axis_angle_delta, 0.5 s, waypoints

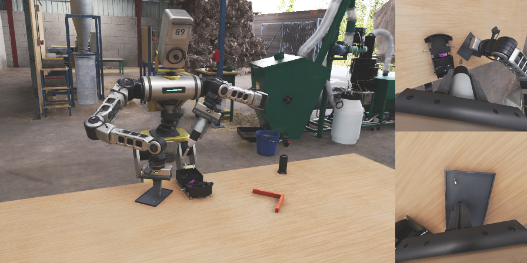R 460 -173 15, -1 0 -100, -45 -90 0, 2. L 425 1 250, 0 -46 -89, -31 -84 44, 36. Base. Camera 1658 -474 643, -89 35 -28, 36 93 3

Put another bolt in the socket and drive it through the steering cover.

right position: -0.2 0.0 5.3; rotation: 0.39 -0.07 0.92 6.1; gripper: 0.0
left position: 0.0 0.0 0.1; rotation: -0.98 -0.18 0.01 0.1; gripper: 2.6
base: 0.0 0.0 0.0
